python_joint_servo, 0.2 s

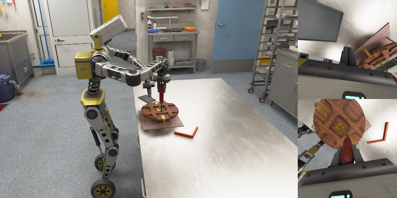R joints 84 47 -80 96 86 -96 -11, 469 -220 257, 0 0 -100, 87 -50 0, 31. L joints 61 46 -90 98 -95 49 80, 422 112 71, 4 -47 -88, 55 -73 41, 2. Torso joints 462. Base. Camera 214 -1779 926, 10 90 -42, 99 -11 -1
right.servo_j([1.465, 0.813, -1.395, 1.683, 1.509, -1.676, -0.189])
right.gripper.move(0.031)
left.servo_j([1.062, 0.804, -1.564, 1.703, -1.658, 0.863, 1.390])
left.gripper.move(0.002)
torso.move(0.462)
base.move(0.000, 0.000, 0.000)

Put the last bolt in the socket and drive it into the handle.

right.servo_j([1.458, 0.815, -1.398, 1.684, 1.505, -1.665, -0.191])
right.gripper.move(0.000)
left.servo_j([0.994, 0.824, -1.497, 1.665, -1.489, 0.786, 0.866])
left.gripper.move(0.000)
